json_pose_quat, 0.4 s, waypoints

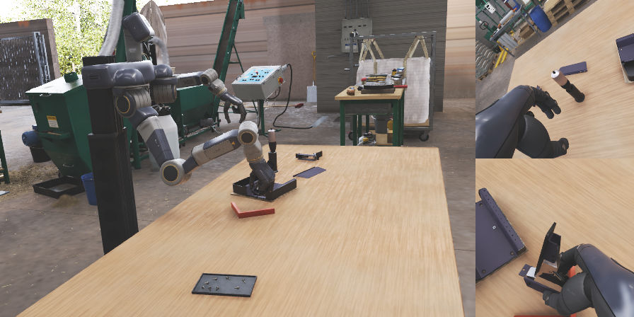R 518 -232 81, -43 33 -84, 88 -3 -47, 22, tips 16 29 124, 24 66 125, 6 65 125, -10 43 56, -22 42 51. L 382 322 252, 0 0 -100, -100 1 0, 40, tips 15 -19 124, 24 -74 125, 7 -74 125, -10 -40 66, -21 -39 59. Base. Camera 656 -1811 580, -12 96 -23, 99 11 -6
{"right": {"position": [0.518, -0.232, 0.081], "rotation": [0.280, -0.714, -0.639, 0.052], "gripper": 0.022, "thumb": [0.016, 0.029, 0.124], "index": [0.024, 0.066, 0.125], "middle": [0.006, 0.065, 0.125], "ring": [-0.010, 0.043, 0.056], "little": [-0.022, 0.042, 0.051]}, "left": {"position": [0.382, 0.322, 0.252], "rotation": [0.000, 0.705, -0.709, -0.002], "gripper": 0.040, "thumb": [0.015, -0.019, 0.124], "index": [0.024, -0.074, 0.125], "middle": [0.007, -0.074, 0.125], "ring": [-0.010, -0.040, 0.066], "little": [-0.021, -0.039, 0.059]}, "base": [0.000, 0.000, 0.000]}

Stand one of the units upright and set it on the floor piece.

{"right": {"position": [0.520, -0.167, 0.086], "rotation": [0.259, -0.539, -0.801, 0.026], "gripper": 0.007, "thumb": [0.016, 0.045, 0.120], "index": [0.023, 0.057, 0.122], "middle": [0.006, 0.057, 0.122], "ring": [-0.010, 0.043, 0.055], "little": [-0.021, 0.041, 0.052]}, "left": {"rotation": [0.000, 0.705, -0.709, -0.003], "index": [0.024, -0.073, 0.125]}}
